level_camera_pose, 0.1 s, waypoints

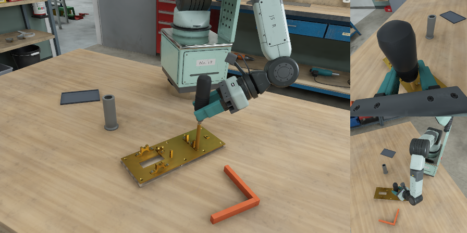R 79 351 598, -85 53 0, -1 -2 100, 41. Camera 506, 2 53 85, 100 -4 0
R520588400415553500499498600041

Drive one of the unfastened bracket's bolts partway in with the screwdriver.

R520589400415552500499498600001
